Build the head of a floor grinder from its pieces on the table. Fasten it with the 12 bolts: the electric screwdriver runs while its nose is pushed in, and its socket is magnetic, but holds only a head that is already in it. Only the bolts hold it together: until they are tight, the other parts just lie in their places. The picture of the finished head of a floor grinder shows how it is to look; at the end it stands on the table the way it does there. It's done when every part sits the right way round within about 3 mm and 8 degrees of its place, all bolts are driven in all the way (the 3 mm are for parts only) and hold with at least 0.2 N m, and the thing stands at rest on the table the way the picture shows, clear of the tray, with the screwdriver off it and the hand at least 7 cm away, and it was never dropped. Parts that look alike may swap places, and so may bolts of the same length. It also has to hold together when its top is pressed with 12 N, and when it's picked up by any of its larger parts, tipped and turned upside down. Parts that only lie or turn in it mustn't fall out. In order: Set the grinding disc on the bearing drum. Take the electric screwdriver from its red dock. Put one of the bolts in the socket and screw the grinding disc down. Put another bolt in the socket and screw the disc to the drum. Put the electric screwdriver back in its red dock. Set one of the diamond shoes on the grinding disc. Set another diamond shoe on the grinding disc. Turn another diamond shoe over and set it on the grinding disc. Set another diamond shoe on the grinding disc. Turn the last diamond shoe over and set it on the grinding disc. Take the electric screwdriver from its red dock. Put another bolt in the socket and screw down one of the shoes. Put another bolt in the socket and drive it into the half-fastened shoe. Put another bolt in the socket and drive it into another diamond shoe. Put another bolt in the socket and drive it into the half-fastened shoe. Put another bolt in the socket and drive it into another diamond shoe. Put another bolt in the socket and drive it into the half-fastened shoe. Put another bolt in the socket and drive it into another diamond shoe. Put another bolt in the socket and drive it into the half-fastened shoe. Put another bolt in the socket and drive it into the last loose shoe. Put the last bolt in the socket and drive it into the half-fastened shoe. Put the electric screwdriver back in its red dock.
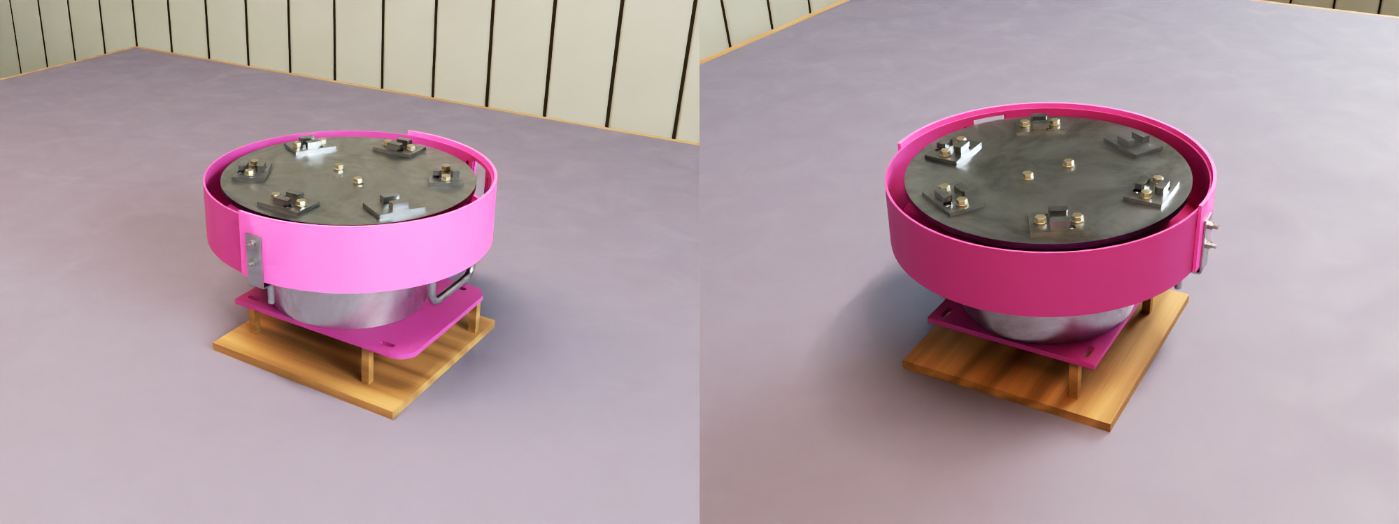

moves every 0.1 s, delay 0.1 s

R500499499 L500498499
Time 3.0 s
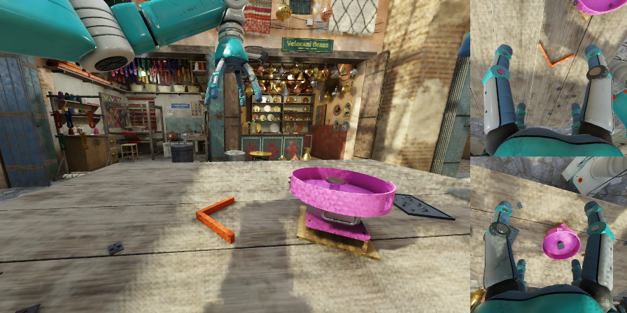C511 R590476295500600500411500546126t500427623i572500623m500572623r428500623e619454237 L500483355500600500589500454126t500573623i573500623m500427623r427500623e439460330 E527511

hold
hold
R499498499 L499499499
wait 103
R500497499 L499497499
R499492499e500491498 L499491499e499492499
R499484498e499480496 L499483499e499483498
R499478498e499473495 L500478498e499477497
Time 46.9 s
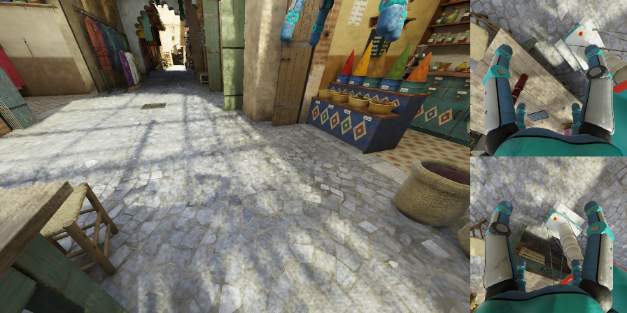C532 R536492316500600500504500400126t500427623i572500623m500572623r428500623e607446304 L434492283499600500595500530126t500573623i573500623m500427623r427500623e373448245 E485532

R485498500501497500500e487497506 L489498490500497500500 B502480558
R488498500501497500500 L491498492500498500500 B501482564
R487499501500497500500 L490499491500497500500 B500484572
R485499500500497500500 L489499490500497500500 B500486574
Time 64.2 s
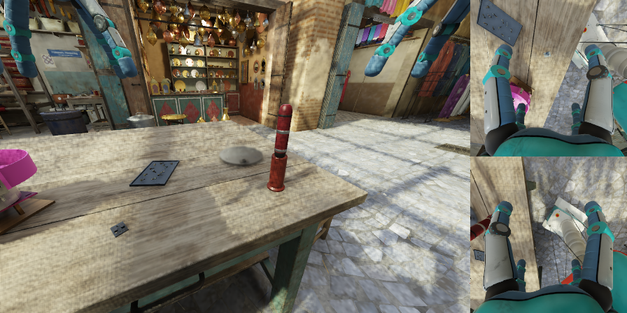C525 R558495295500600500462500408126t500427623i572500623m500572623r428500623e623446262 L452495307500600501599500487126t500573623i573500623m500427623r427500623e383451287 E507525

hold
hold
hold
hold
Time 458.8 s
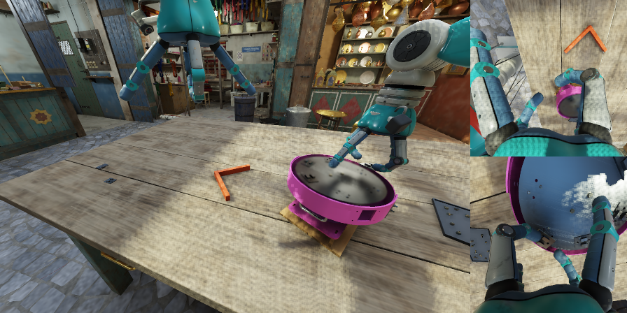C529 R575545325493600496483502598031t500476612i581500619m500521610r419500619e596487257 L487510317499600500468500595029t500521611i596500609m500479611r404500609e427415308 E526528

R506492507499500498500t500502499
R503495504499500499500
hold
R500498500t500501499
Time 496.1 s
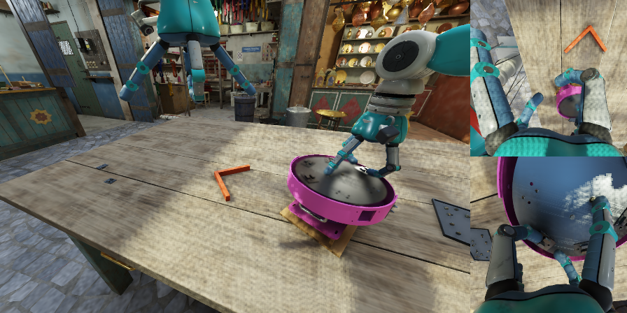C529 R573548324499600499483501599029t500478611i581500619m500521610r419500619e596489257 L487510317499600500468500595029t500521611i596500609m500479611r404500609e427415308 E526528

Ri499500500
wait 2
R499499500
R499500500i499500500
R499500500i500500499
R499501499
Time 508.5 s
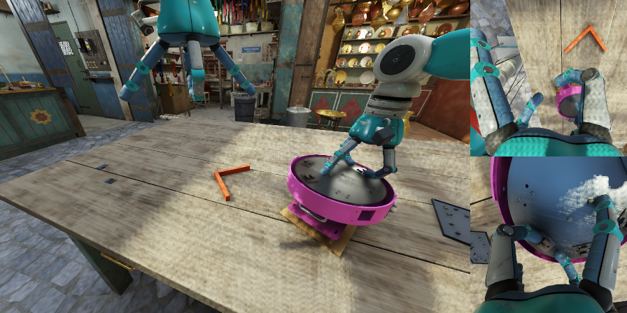C529 R572550325497600498485501599030t500478610i583500618m500521610r419500619e595489257 L487510317499600500468500595029t500521611i596500609m500479611r404500609e427415308 E526528

R499502499
R500502499
Rt500501500
R500503498
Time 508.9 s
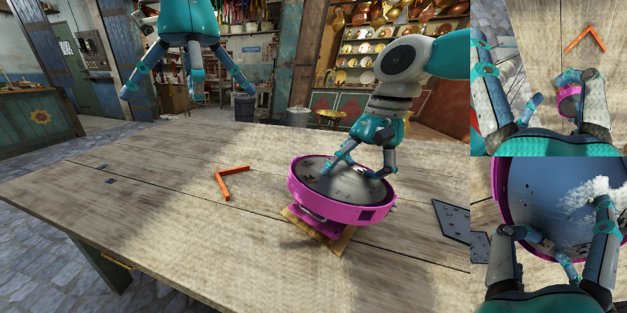C529 R572550325497600498485501599030t500478611i583500618m500521610r419500619e595489257 L487510317499600500468500595029t500521611i596500609m500479611r404500609e427415308 E526528

hold
R500502497
hold
R500502497
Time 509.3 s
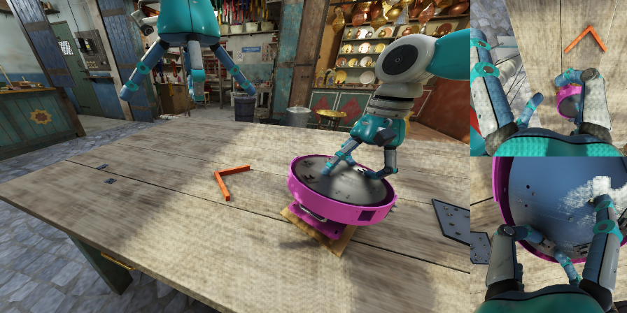C529 R572550324497600499485501599029t500479611i584500617m500521610r419500619e596490256 L487510317499600500468500595029t500521611i596500609m500479611r404500609e427415308 E526528

R500502496i494500504
hold
hold
Rt500499500
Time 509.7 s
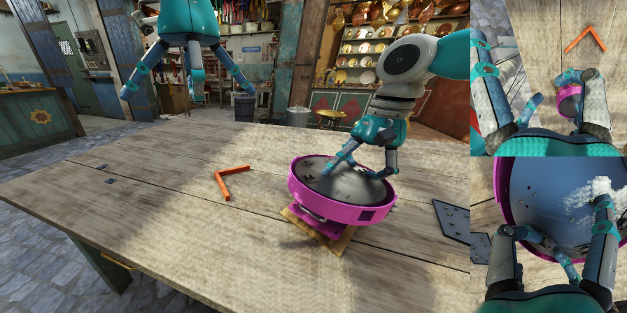C529 R572550324497600499486501599029t500479611i584500618m500521610r419500619e597490256 L487510317499600500468500595029t500521611i596500609m500479611r404500609e427415308 E526528

hold
Ri493500504
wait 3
Ri493500503
hold
Ri494500503
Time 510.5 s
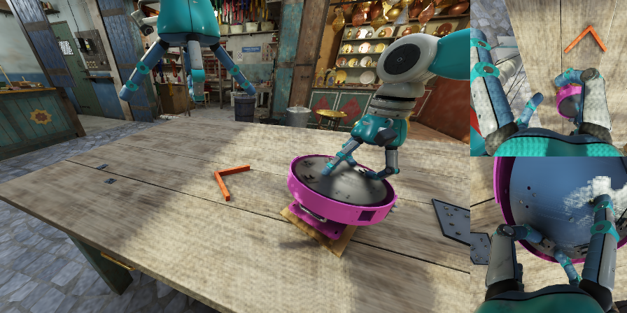C529 R572550324497600499486501599030t500478611i584500618m500521610r419500619e597490256 L487510317499600500468500595029t500521611i596500609m500479611r404500609e427415308 E526528

Ri493500503
Ri493500504
Rt500501500
Ri492500504
hold
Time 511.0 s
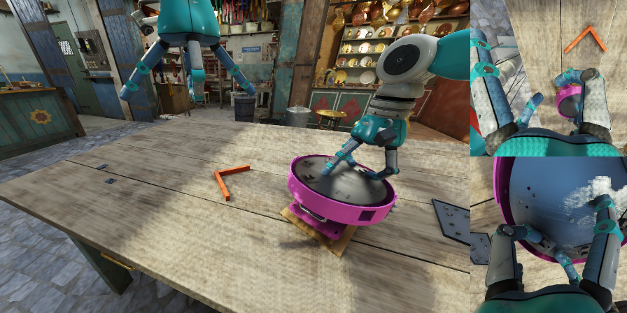C529 R572550324497600499486501599029t500478611i584500617m500521610r419500619e597490256 L487510317499600500468500595029t500521611i596500609m500479611r404500609e427415308 E526528

Rt500500501
Ri492500505
Ri491500505
hold
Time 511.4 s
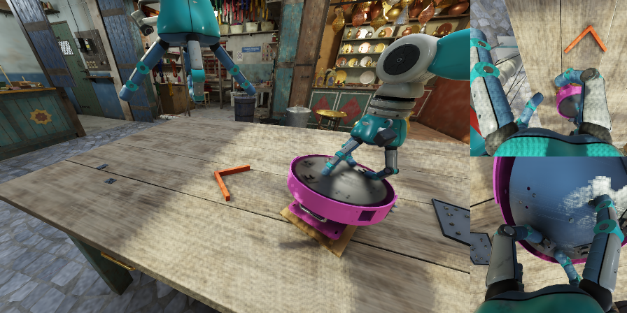C529 R572550324497600499486501599029t500478611i583500617m500521610r419500619e597490256 L487510317499600500468500595029t500521611i596500609m500479611r404500609e427415308 E526528

Ri491500505
hold
hold
hold
hold
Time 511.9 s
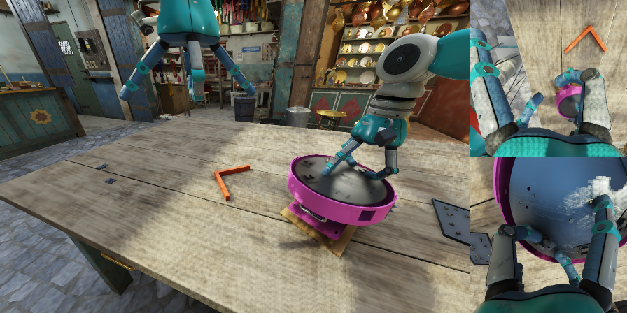C529 R572549324497600499486501599029t500478611i583500618m500521610r419500619e597490256 L487510317499600500468500595029t500521611i596500609m500479611r404500609e427415308 E526528

hold
Rt500499499
hold
hold
hold
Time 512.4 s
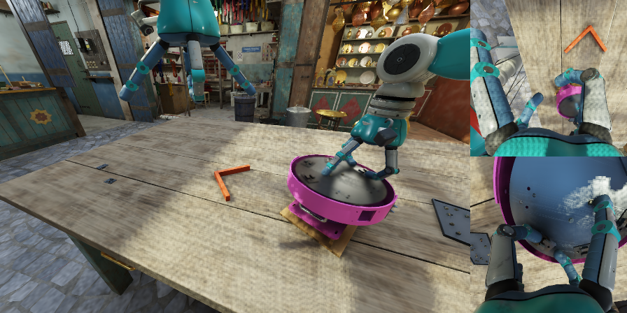C529 R572549324497600499486501599030t500478611i583500618m500521610r419500619e597490256 L487510317499600500468500595029t500521611i596500609m500479611r404500609e427415308 E526528

hold
hold
Rt500501500
hold
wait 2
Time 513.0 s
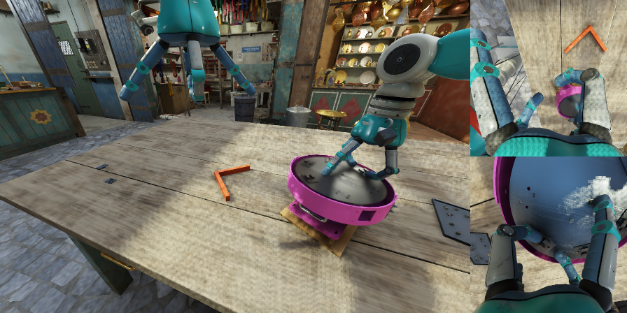C529 R572549324497600499486501599029t500478611i583500618m500521610r419500619e597490256 L487510317499600500468500595029t500521611i596500609m500479611r404500609e427415308 E526528

Ri491500504
hold
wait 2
Ri491500505
Ri490500505
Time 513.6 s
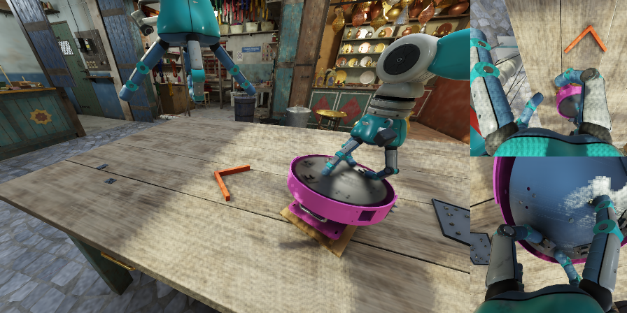C529 R572550324497600499486501599029t500478611i583500618m500521610r419500619e597490256 L487510317499600500468500595029t500521611i596500609m500479611r404500609e427415308 E526528

hold
hold
Rt500500501
hold
hold
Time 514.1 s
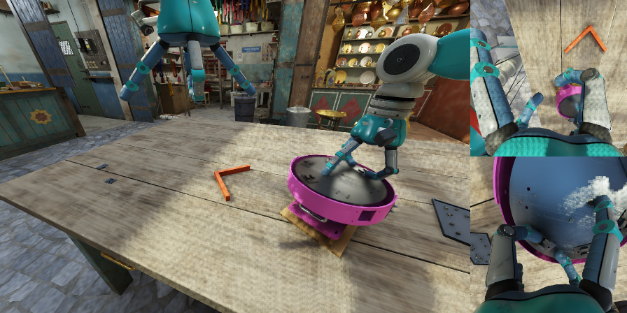C529 R572550324497600499486501599029t500478611i583500618m500521610r419500619e597490256 L487510317499600500468500595029t500521611i596500609m500479611r404500609e427415308 E526528

hold
hold
Ri490500505
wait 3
Rt500500499i490500506
hold
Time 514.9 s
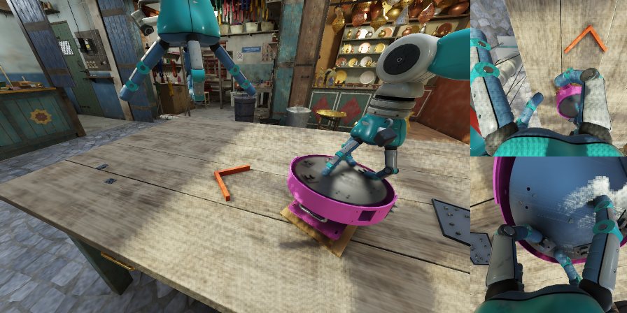C529 R572550324497600499486501599029t500478611i583500618m500521610r419500619e597490256 L487510317499600500468500595029t500521611i596500609m500479611r404500609e427415308 E526528

Ri491500506
Rt500499500i491500505
Ri489500506
Ri490500504
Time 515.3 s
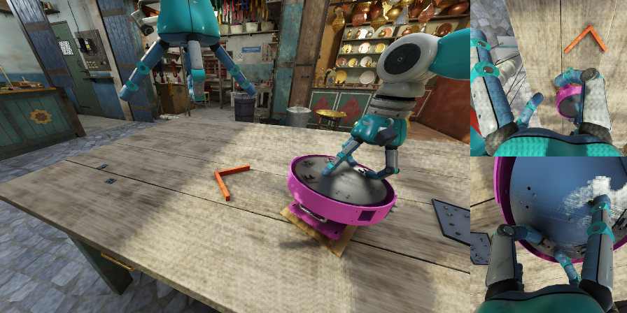C529 R572549324497600499486501599029t500478611i583500619m500521610r419500619e597490256 L487510317499600500468500595029t500521611i596500609m500479611r404500609e427415308 E526528

Ri487500506
hold
Ri492500504
hold
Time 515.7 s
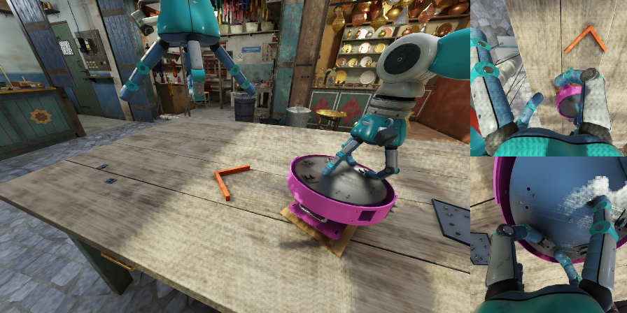C529 R572549324496600499486501599030t500478611i582500619m500521610r419500619e597490256 L487510317499600500468500595029t500521611i596500609m500479611r404500609e428415308 E526528

Rt500501500i493500503
hold
hold
Ri492500504
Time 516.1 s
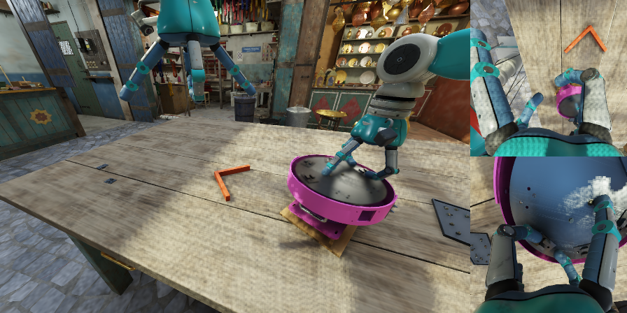C529 R572550324497600499486501599029t500478611i583500618m500521610r419500619e597490256 L487510317499600500468500595029t500521611i596500609m500479611r404500609e427415308 E526528

hold
hold
hold
hold
Ri491500505
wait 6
Rt500499500
hold
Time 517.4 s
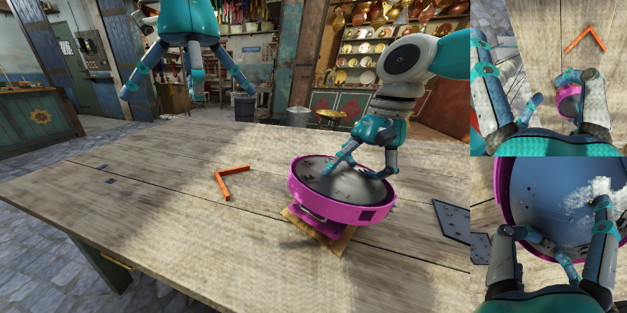C529 R572550324497600499486501599029t500478611i583500618m500521610r419500619e597490256 L487510317499600500468500595029t500521611i596500609m500479611r404500609e427415308 E526528

hold
hold
R500502497
R501503496
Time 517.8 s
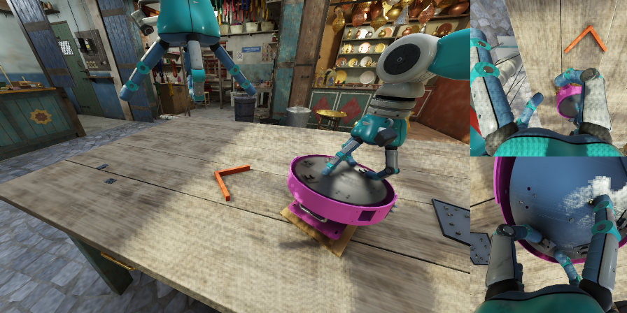C529 R572550324497600499486501599030t500478611i583500618m500521610r419500619e597490256 L487510317499600500468500595029t500521611i596500609m500479611r404500609e427415308 E526528

R501503496t500501500i491500504
R501503495
hold
R502503496
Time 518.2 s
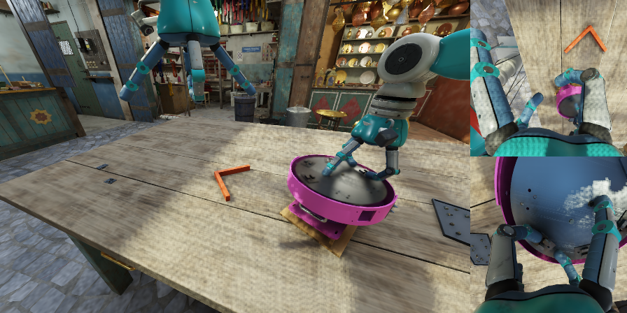C529 R572550323497600499486501599029t500478611i583500618m500521610r419500619e597490256 L487510317499600500468500595029t500521611i596500609m500479611r404500609e427415308 E526528

hold
R501502496i490500505
hold
hold
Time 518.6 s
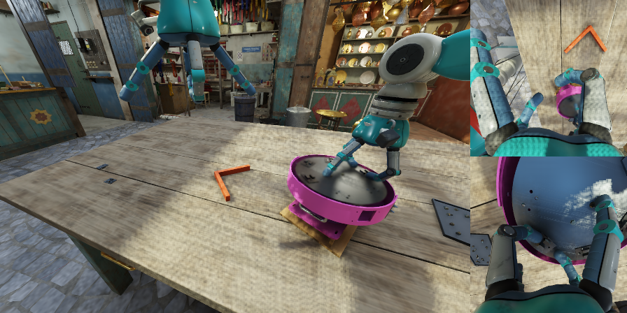C529 R572550323497600499486501599029t500478611i583500617m500521610r419500619e598490255 L487510317499600500468500595029t500521611i596500609m500479611r404500609e427415308 E526528

Ri489500506
hold
hold
hold
Ri490500505
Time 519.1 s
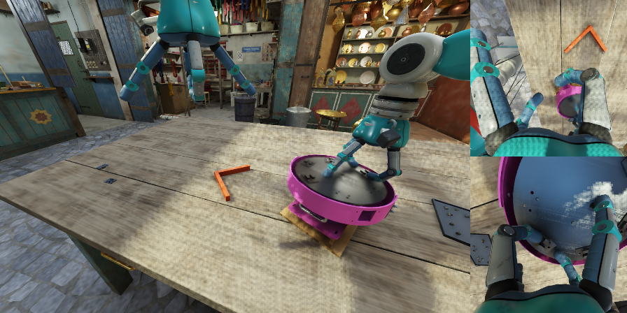C529 R572550323497600499486501599029t500478611i583500618m500521610r419500619e598490255 L487510317499600500468500595029t500521611i596500609m500479611r404500609e427415308 E526528

Rt500499500
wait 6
Rt500501500
hold
hold
hold
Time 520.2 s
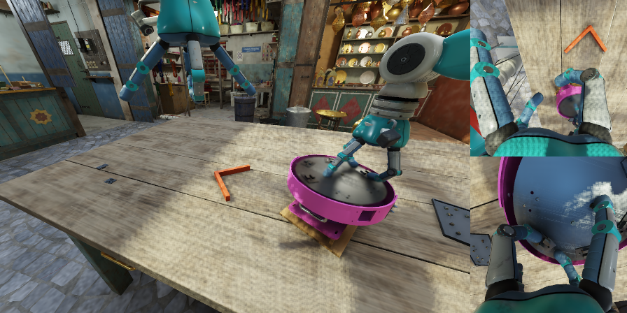C529 R572550323497600499486501599029t500478611i583500618m500521610r419500619e598490255 L487510317499600500468500595029t500521611i596500609m500479611r404500609e427415308 E526528

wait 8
Rt500499500
hold
hold
hold
hold
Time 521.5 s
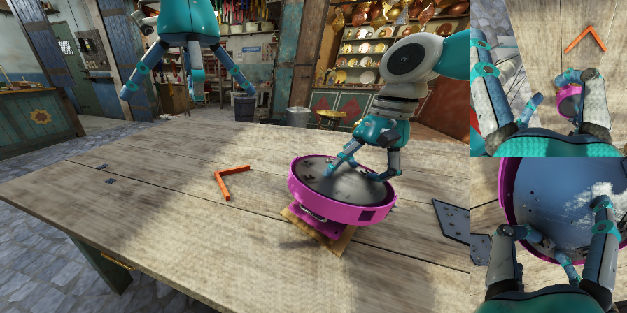C529 R572550323497600499486501599030t500478611i583500618m500521610r419500619e598490255 L487510317499600500468500595029t500521611i596500609m500479611r404500609e427415308 E526528

hold
Rt500501500
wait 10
Rt500499500
R501501497
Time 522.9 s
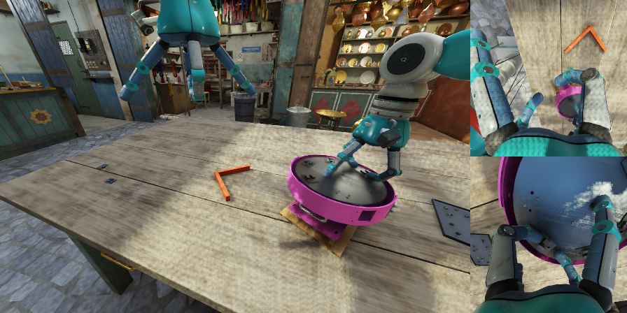C529 R572550323497600499486501599029t500478611i583500618m500521610r419500619e598490255 L487510317499600500468500595029t500521611i596500609m500479611r404500609e427415308 E526528

R501500497
R501499498i490500505
R501497498
R500496498
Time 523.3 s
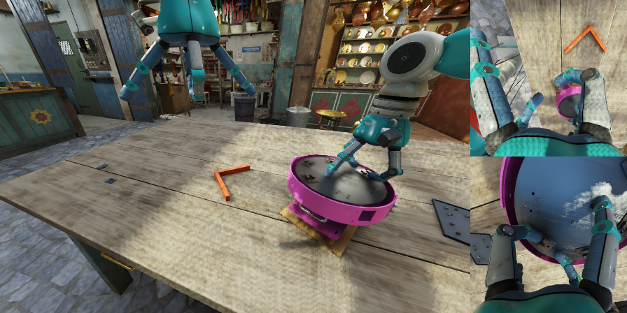C529 R572549322497600498486501599030t500478611i582500619m500521610r419500619e598490255 L487510317499600500468500595029t500521611i596500609m500479611r404500609e427415308 E526528

R501497498
Rt500501499i493500504
Ri494500503
R501498499
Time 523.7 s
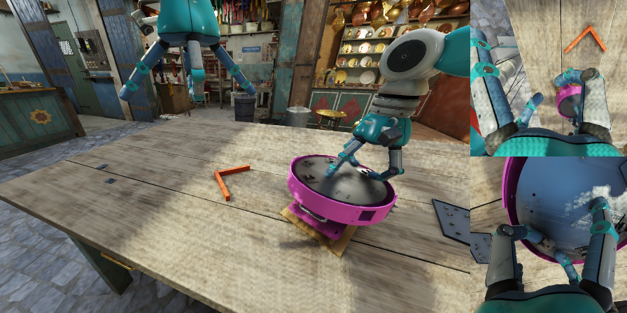C529 R572549322498600498485501599030t500478611i580500620m500521610r419500619e598490255 L487510317499600500468500595029t500521611i596500609m500479611r404500609e427415308 E526528

hold
Ri494500503
Ri495500502
hold
Rt500500501i496500502
Ri497500502
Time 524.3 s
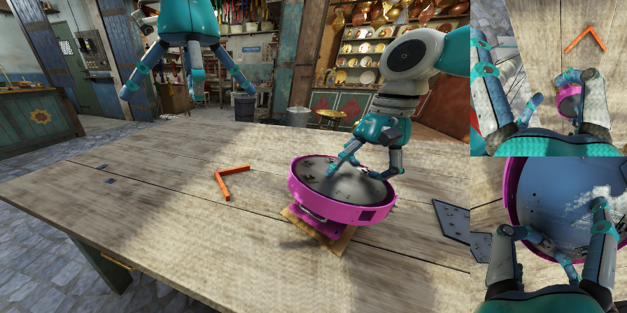C529 R572548322498600498485501599029t500478610i580500619m500521610r419500619e598489255 L487510317499600500468500595029t500521611i596500609m500479611r404500609e427415308 E526528

hold
Ri497500501
hold
Ri497500501
hold
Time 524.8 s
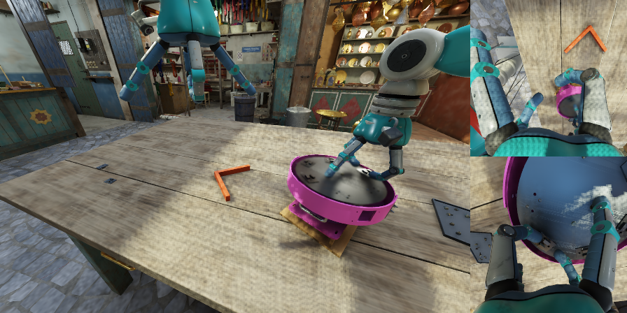C529 R572548322499600498485501599029t500478611i581500619m500521610r419500619e598489255 L487510317499600500468500595029t500521611i596500609m500479611r404500609e427415308 E526528

hold
hold
hold
Ri498500501
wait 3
Ri498500501
Rt500500499
hold
Ri499500501
hold
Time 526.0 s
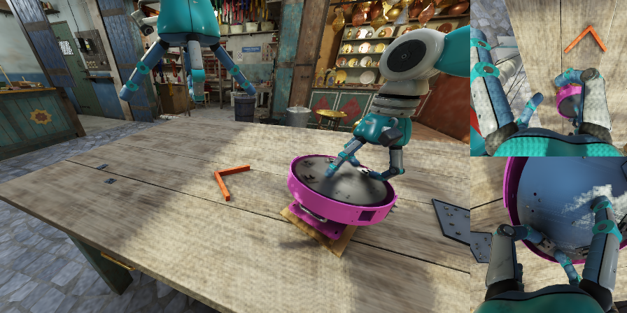C529 R573548322499600498485501599029t500478610i582500618m500521610r419500619e598489255 L487510317499600500468500595029t500521611i596500609m500479611r404500609e427415308 E526528

hold
Ri499500501
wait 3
Ri499500500
Rt500500501i501500500
Ri500500499
Ri499500500
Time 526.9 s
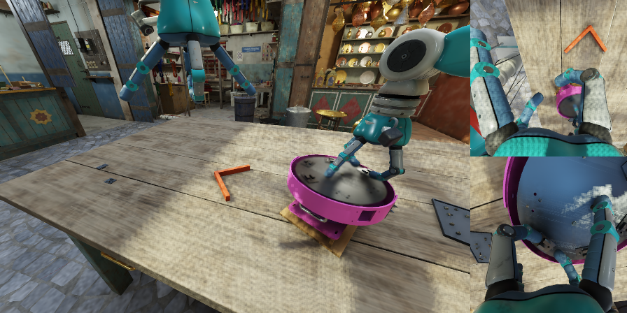C529 R573548322499600498485501599029t500478611i583500618m500521610r419500619e598489255 L487510317499600500468500595029t500521611i596500609m500479611r404500609e427415308 E526528

Ri501500499
Ri499500500
Ri499500500
Ri499500500
hold
Rt500501499i499500501
Ri500500501
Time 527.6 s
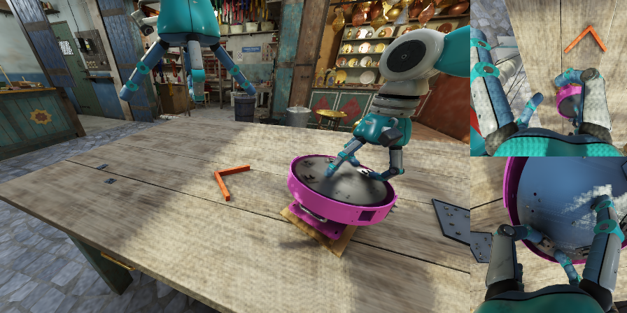C529 R572549322499600498485501599029t500478611i583500617m500521610r419500619e598489255 L487510317499600500468500595029t500521611i596500609m500479611r404500609e427415308 E526528

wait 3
Ri500500499
Ri501500499
Rt500499500i500500499
Ri499500500
